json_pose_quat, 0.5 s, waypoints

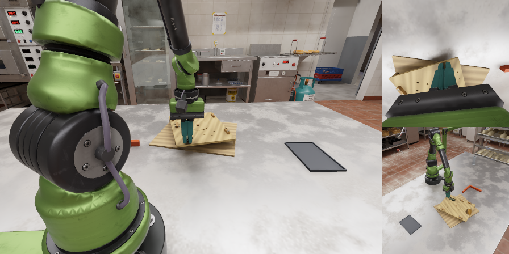R 308 -124 50, 0 0 -100, -4 100 0, 5. Camera -174 -122 314, 90 -2 -43, -3 -100 -1
{"arm": {"position": [0.308, -0.124, 0.050], "rotation": [0.001, -0.022, 1.000, 0.002], "gripper": 0.005}}

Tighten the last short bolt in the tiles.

{"arm": {"position": [0.309, -0.122, 0.049], "rotation": [0.000, 0.087, 0.996, 0.003]}}
